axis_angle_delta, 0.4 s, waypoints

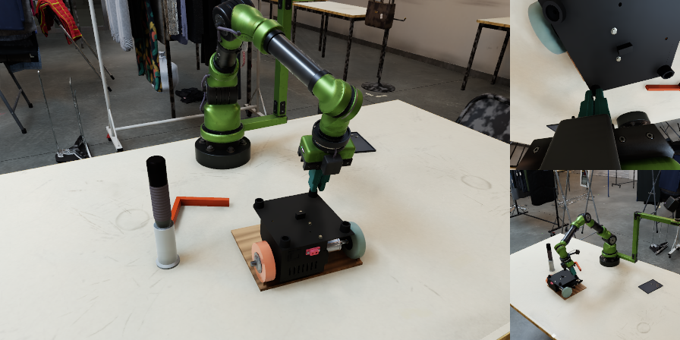R 436 25 133, -31 11 -94, -28 -96 -2, 6. Camera 999 -427 557, -77 42 -49, 47 88 2

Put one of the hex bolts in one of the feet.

position: -0.2 0.0 -0.8; gripper: 0.0
